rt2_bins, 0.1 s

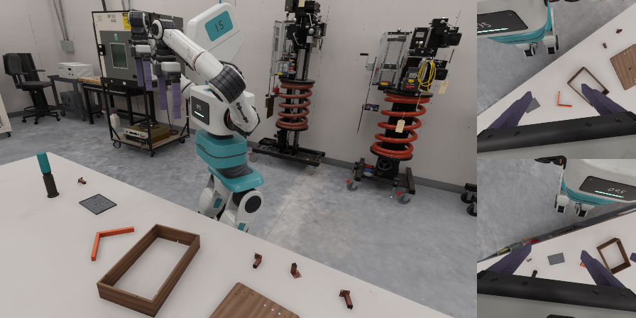R 343 -145 509, 0 0 -100, -4 100 0, 128. L 330 171 466, 0 -1 -100, -5 100 0, 128. Base. Camera 593 1081 687, -48 -78 -40, -86 51 4

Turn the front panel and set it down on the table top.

0 127 125 128 128 128 126 0 129 125 128 128 128 126 0 128 128 128
